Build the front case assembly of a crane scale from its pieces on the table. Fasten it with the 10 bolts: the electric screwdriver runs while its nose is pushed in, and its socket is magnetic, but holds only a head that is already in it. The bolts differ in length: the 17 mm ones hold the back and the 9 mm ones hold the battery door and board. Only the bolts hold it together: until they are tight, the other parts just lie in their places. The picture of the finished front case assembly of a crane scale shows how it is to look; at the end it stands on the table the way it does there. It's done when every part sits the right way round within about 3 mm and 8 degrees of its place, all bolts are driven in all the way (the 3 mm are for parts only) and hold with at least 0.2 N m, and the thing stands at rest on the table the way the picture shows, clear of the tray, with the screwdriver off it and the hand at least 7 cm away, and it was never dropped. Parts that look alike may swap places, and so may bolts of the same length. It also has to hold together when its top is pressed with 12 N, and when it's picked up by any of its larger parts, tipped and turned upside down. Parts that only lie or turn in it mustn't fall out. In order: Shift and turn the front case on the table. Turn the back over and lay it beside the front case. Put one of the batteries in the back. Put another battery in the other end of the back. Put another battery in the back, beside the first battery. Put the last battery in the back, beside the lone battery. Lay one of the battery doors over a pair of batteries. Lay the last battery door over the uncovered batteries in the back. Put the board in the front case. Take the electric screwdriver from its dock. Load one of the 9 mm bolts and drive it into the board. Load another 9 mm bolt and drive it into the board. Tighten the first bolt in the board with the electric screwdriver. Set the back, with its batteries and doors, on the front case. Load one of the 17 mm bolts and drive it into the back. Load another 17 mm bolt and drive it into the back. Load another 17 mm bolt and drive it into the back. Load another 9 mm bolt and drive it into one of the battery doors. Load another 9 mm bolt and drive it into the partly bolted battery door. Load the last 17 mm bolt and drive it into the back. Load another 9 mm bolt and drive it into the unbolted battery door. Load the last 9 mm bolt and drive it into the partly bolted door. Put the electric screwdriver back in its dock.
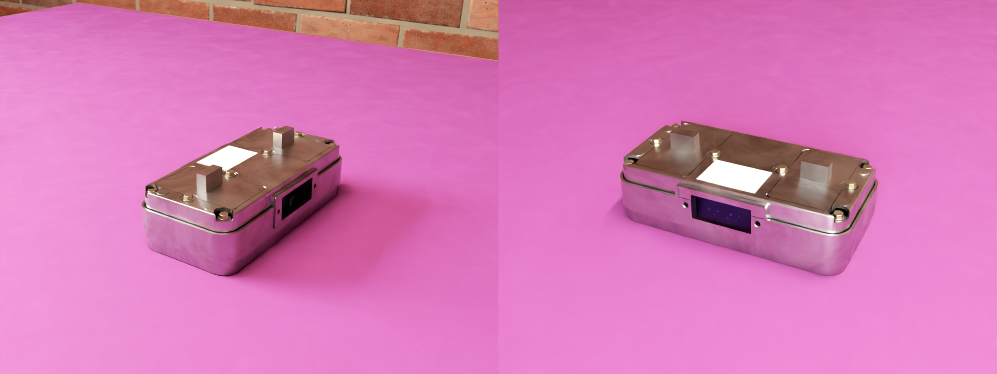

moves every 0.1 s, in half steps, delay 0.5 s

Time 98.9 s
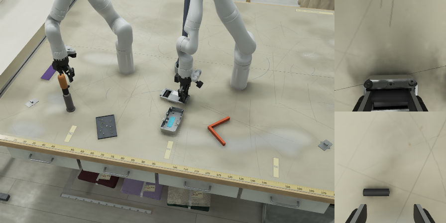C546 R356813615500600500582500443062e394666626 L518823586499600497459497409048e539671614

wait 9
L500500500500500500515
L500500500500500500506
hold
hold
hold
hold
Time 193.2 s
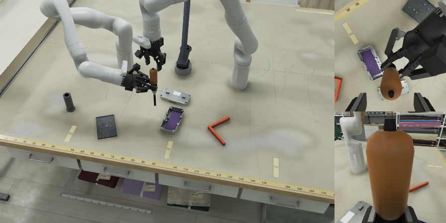C546 R480775556594534505505500400030e371695599 L480747556500600499426500568063e552668589

L500532500
L500530500
L500524500
L500514500
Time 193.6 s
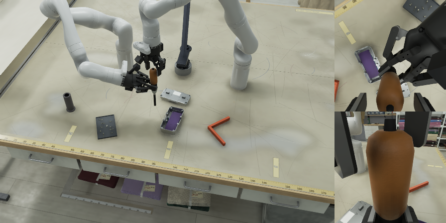C546 R480775556594534505505500400030e371695599 L480755556500600500426500568063e551669589

hold
L500500500
L500500500500500500460
L500500500500500500460
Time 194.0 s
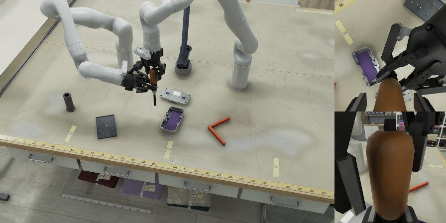C546 R480775556594534505505500400030e371695599 L480762556500600500426500568063e550669588

L500500500500500500460
L500500500500500500460
L500500500500500500463
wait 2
R500500500
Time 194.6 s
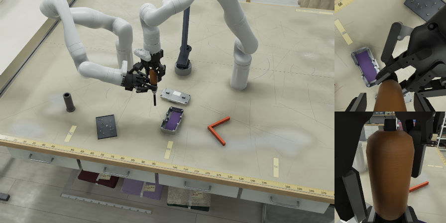C546 R480775556594534505505500400030e371695599 L480762556500600500426500568059e550669588

hold
hold
hold
hold
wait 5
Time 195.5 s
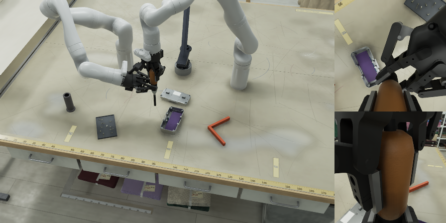C546 R480775556594534505505500400030e371695599 L480762556500600500426500568036e550669588

hold
hold
hold
hold
hold
R500500500500500500532
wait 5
R500500500
hold
hold
hold
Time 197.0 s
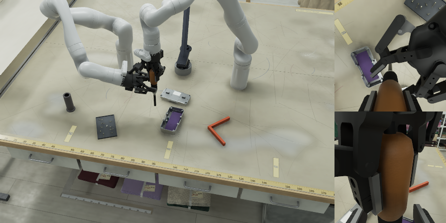C546 R480775556594534505505500400062e371695599 L480763556500600500426500568036e550669588

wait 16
R498498498
R487496499
R475492499
R457484499
R442478498
R431476495
R429486495498498509500
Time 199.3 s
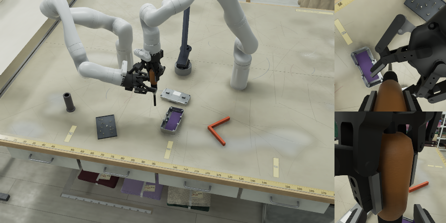C546 R480775556594534505505500400062e371695599 L480763556500600500426500568036e550669588

R425518486492496530500
R424548478488494550500
R423564476487492562500e571442505
R421570474486490569500
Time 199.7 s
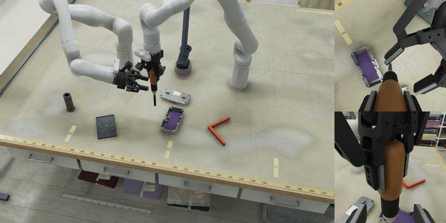C546 R470771556594534505505500400062e370692604 L480763556500600500426500568036e550669588

R421570474487488570500
R422570472489488570500
R425568473491488570500
R429564477492486565500
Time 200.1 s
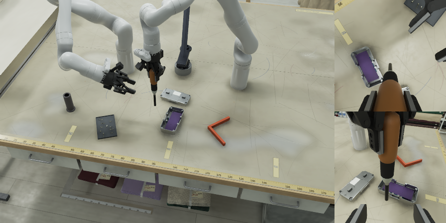C546 R454777552582557504508495400062e375684609 L480763556500600500426500568036e550669588

R434556478493488561500
R442548480495490554500
R461532482496492540500
R477518489497494525500
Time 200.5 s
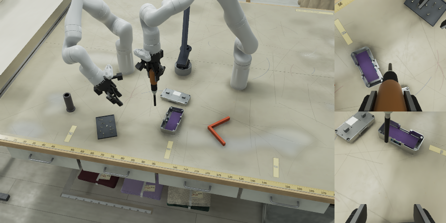C546 R437792547546589503519493402062e392674608 L480763556500600500426500568036e550669588

R490508494497496515500
hold
R500500500
hold
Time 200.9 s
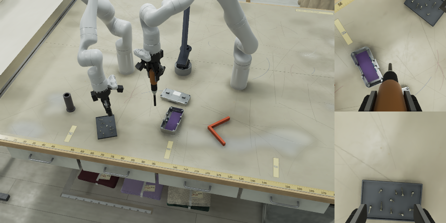C546 R424804542508600501529499404062e408672600 L480763556500600500426500568036e550669588

R500500500500500500500
hold
hold
hold
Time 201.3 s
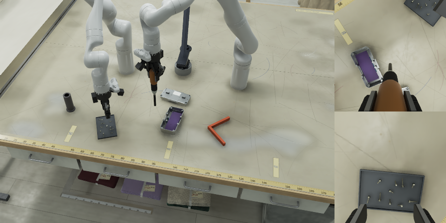C546 R422805541500600500531500405062e414672598 L480763556500600500426500568036e550669588

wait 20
R503504493500506500500
R506508482500512500460
R510514463500522500460
R513522448500532500460e508530453
R511538448500532500500
R508548461500524500467
